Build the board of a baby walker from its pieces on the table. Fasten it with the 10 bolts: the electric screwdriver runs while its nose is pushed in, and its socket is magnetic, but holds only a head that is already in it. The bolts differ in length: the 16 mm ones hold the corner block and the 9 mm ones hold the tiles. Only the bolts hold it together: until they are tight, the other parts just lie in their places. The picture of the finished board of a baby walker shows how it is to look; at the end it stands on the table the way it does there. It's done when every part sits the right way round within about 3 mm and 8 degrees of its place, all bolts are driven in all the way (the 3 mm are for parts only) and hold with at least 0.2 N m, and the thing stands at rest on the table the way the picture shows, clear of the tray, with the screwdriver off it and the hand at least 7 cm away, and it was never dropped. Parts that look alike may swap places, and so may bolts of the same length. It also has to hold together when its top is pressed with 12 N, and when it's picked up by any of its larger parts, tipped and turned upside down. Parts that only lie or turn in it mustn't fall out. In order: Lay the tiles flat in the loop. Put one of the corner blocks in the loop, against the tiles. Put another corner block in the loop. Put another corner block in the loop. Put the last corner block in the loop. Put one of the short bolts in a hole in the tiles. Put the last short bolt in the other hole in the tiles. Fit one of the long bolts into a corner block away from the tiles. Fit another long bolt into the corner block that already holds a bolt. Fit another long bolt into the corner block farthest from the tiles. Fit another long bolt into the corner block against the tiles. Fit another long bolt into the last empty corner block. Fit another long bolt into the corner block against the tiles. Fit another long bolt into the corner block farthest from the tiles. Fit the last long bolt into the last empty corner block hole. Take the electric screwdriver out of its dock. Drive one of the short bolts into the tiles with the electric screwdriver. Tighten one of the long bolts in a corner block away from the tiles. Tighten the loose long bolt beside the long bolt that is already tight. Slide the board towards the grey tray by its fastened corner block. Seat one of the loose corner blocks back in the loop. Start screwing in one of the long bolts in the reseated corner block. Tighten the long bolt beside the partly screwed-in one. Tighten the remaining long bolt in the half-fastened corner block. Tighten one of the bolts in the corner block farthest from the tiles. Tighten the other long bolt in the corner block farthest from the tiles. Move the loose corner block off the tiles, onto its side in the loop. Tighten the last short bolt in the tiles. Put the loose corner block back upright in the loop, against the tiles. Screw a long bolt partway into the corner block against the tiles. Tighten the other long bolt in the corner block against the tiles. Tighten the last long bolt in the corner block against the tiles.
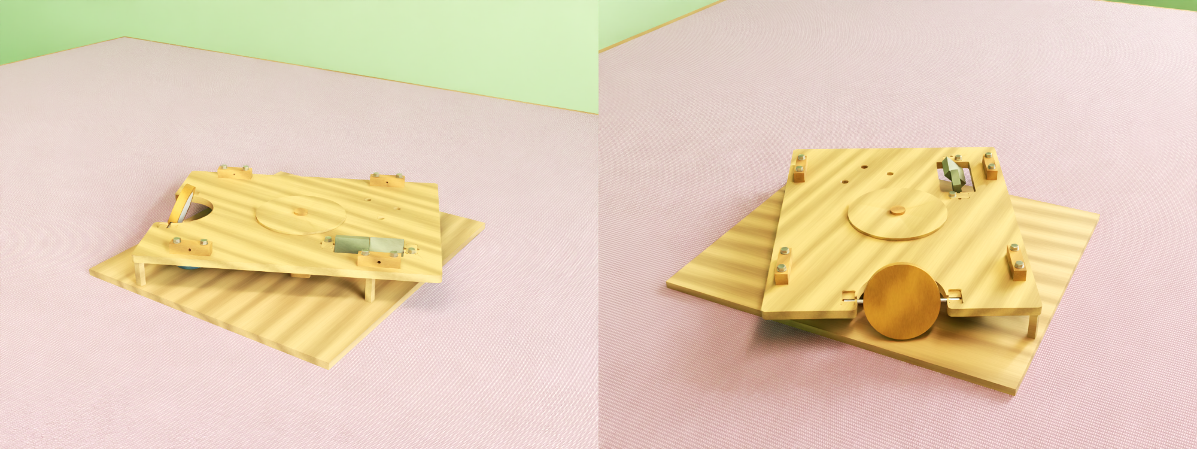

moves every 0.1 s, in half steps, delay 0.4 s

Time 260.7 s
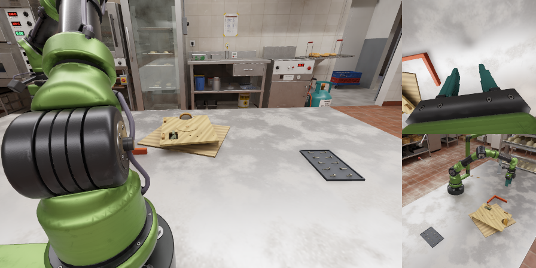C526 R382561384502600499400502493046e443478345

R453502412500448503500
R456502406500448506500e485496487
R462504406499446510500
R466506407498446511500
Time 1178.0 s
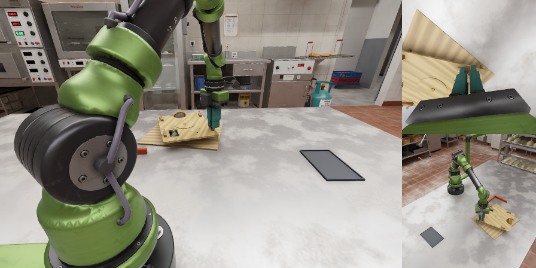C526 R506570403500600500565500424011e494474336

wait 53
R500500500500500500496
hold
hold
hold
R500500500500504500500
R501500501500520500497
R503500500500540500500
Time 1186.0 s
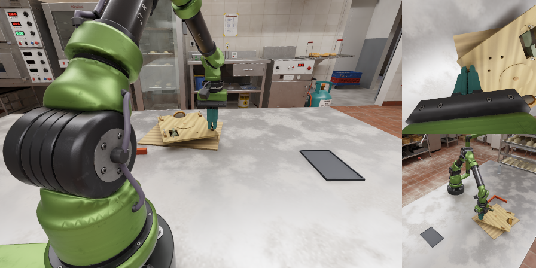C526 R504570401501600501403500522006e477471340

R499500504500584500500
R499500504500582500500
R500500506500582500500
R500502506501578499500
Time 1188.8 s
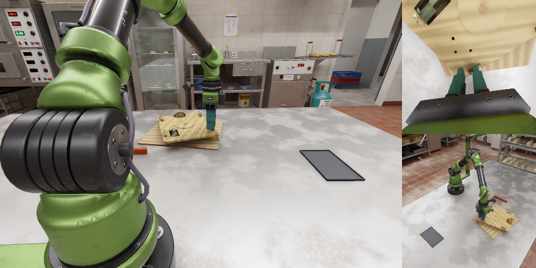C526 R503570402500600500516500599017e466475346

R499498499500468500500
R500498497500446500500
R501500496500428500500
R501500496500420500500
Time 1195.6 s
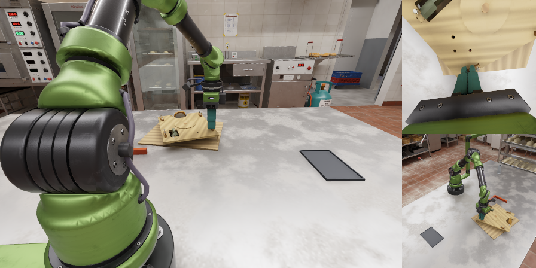C526 R504570402500600500514500599006e467474345

hold
hold
hold
hold
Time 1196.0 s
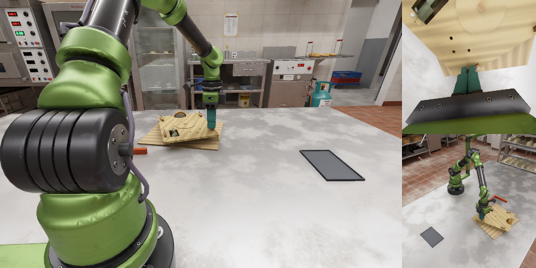C526 R504570402501600500516500599006e466475346

hold
hold
hold
hold
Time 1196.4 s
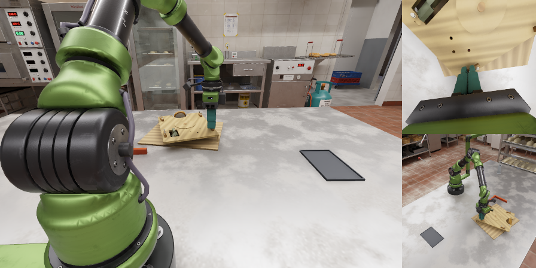C526 R504570402501600500516500599006e466475346

hold
hold
hold
hold
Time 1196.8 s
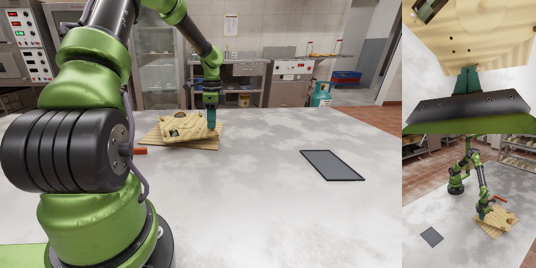C526 R504570402501600500516500599006e466475346

hold
hold
hold
hold
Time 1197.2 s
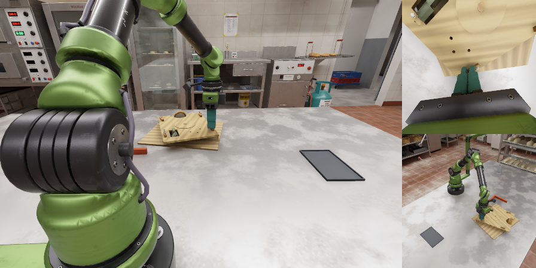C526 R504570402501600500516500599006e466475346

hold
hold
hold
hold
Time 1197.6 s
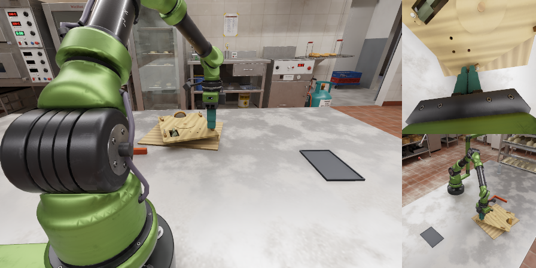C526 R504570402501600500516500599006e466475346

hold
hold
hold
hold
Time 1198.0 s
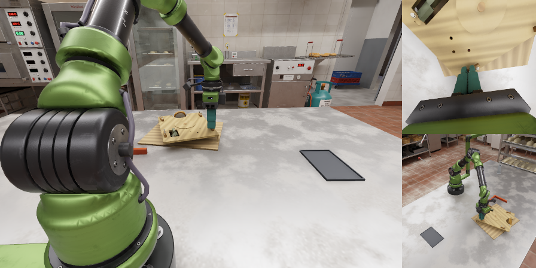C526 R504570402501600500516500599006e466475346

hold
hold
hold
hold
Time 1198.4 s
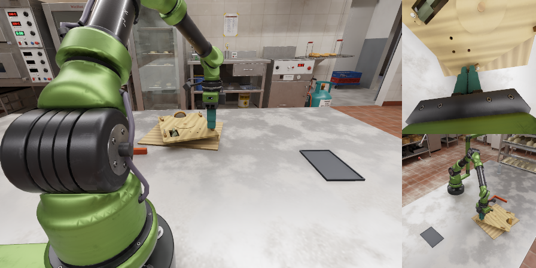C526 R504570402501600500516500599006e466475346

hold
hold
hold
hold
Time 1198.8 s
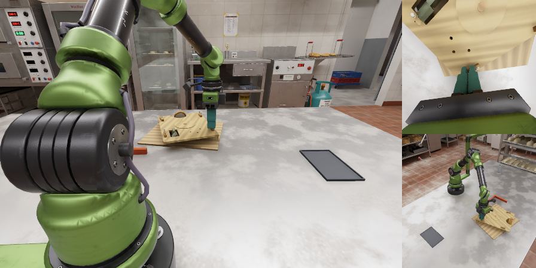C526 R504570402501600500516500599006e466475346

hold
hold
hold
hold
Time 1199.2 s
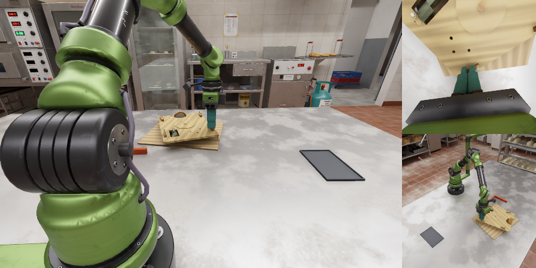C526 R504570402501600500516500599006e466475346

hold
hold
hold
hold
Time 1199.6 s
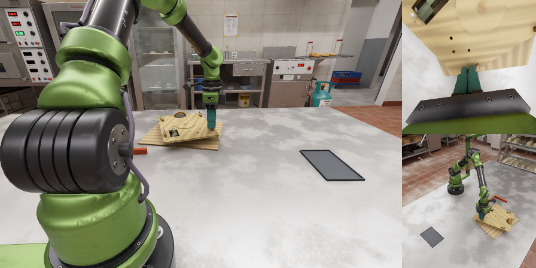C526 R504570402501600500516500599006e466475346

hold
hold
hold
hold
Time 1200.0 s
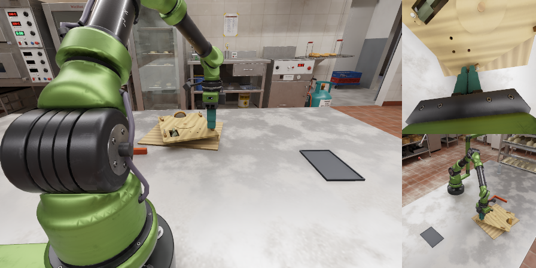C526 R504570402501600500516500599006e466475346

hold
hold
R496500502501498501505
hold
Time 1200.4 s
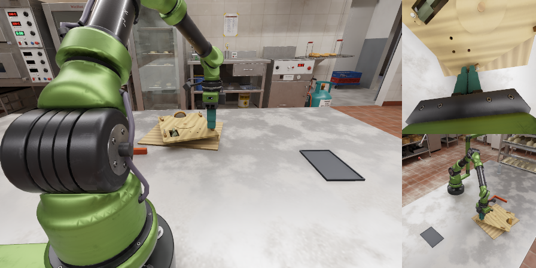C526 R504570402501600500516500599006e466475346

hold
hold
R499500501
hold
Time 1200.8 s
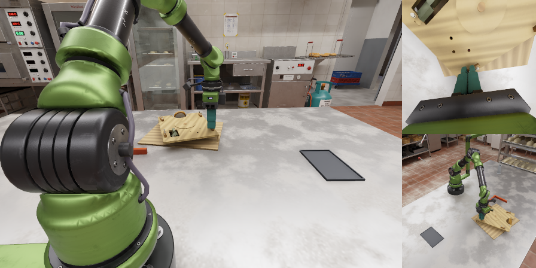C526 R504570402501600500516500599006e466475346

R500500500500496500500
R501500499500480500500
R500500497500462500500
R498500496500440500500
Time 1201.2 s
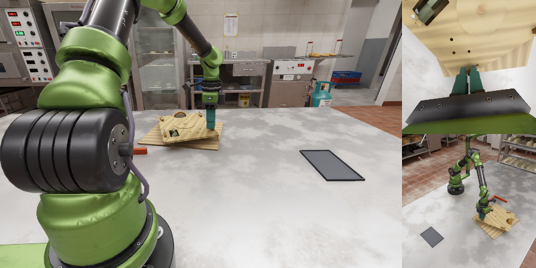C526 R503570403500600500516500599011e466474346

R498500496500424500500
R501500496499418499500
R504500496499418499500
R504500496500416500500
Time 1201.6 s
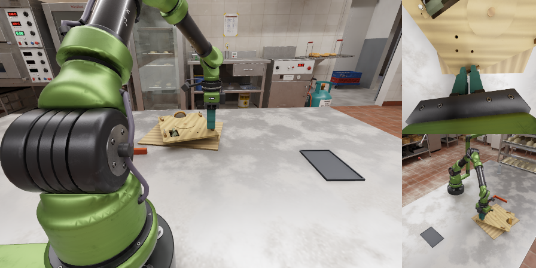C526 R503570402500600500496500600011e467474345

R504500498500416500500
R504500498500416500500
R504500498500416500500
R504500498500416500500
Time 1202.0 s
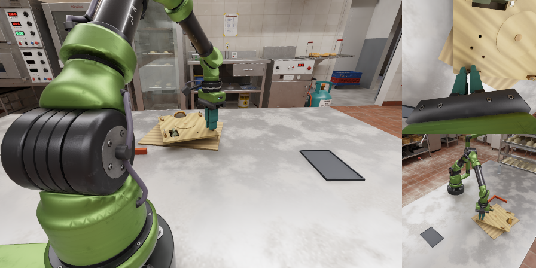C526 R503570401501600500440501580011e472472343

R506500500500418500500
R506500500499418499500
R503498500499416499500
R503500500499416501500
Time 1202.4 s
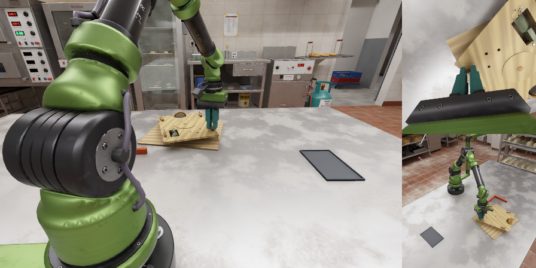C526 R504570401500600500405500530011e476471341

R504500501500416500500
R504500504500416500500
R504498504500418500500
R503498503500418500500
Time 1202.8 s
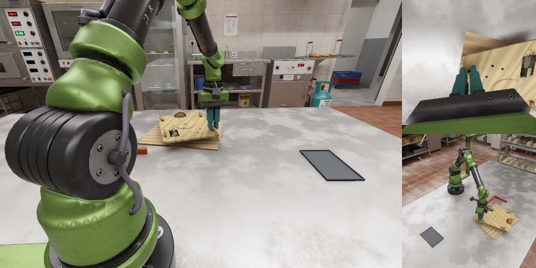C526 R505570401501600500405501470011e481471339

R500500503500416500500
R502502504500416500500
R502502504500416500500
R500500503500416500500
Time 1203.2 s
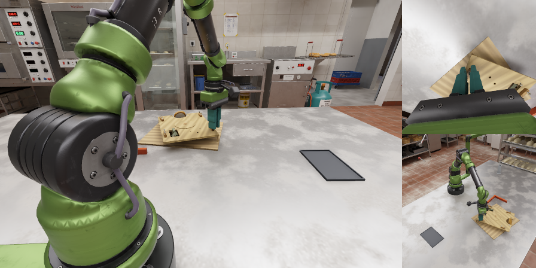C526 R506570401500600500439500420011e485472338

R499498504500416500500
R499500504499418499500
R497502503500422500500
R497502503500436500500
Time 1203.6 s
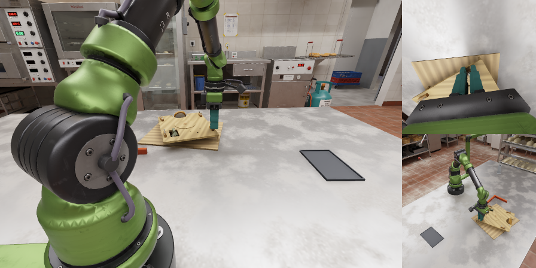C526 R506570402500600500497500400011e490473337

R499500501500454500500
R499498501500476500500
R500500500500492500500
hold
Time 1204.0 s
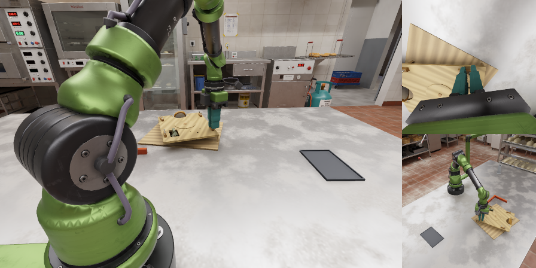C526 R506570403500600500553500415011e493474336

hold
hold
hold
hold
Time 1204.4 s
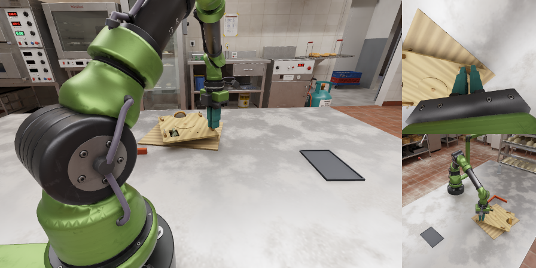C526 R506570403500600500566500425011e494475336

hold
hold
hold
hold
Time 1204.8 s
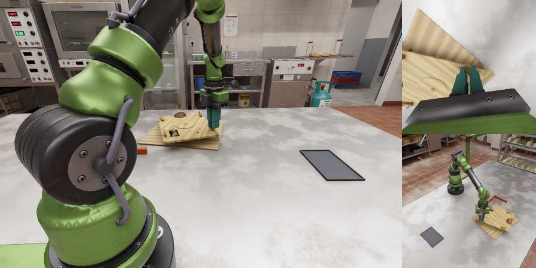C526 R506570403500600500566500425011e494475336

hold
hold
hold
hold
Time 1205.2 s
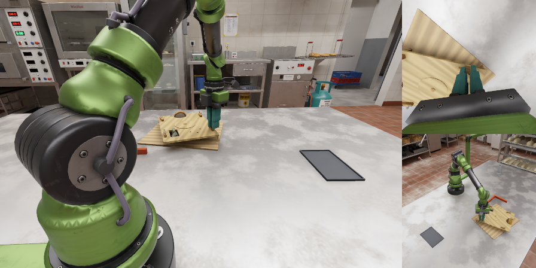C526 R506570403500600500566500425011e494475336

hold
hold
R500500500500500500497
hold
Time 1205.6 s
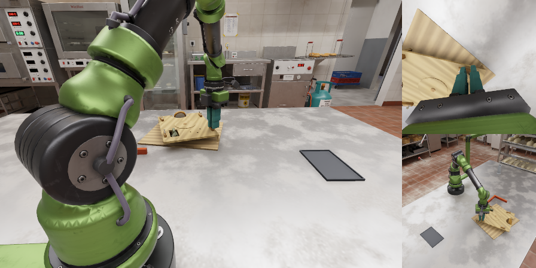C526 R506570403500600500566500424011e494475336

hold
hold
hold
R499500501500500500497
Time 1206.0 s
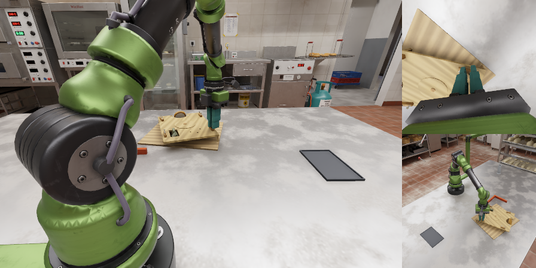C526 R506570403500600500566500425011e494475336

hold
hold
hold
R499500501500514500500
